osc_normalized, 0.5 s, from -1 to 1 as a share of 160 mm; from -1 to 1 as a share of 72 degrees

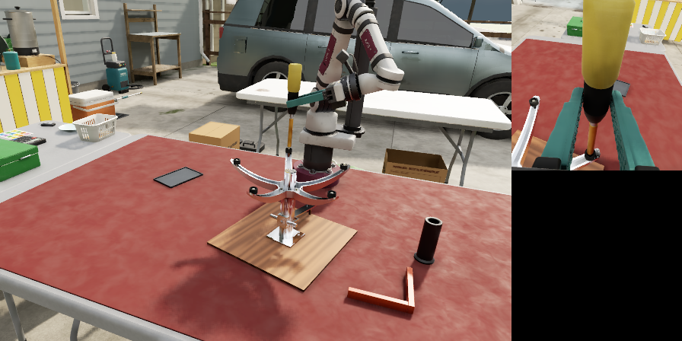R 277 -31 335, 4 -94 -34, -100 -5 0, 29. Camera 1217 218 557, -86 -32 -40, -36 93 3

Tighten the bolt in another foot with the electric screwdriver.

[-0.006, -0.006, -0.027, 0.000, 0.000, 0.000, 1.00]
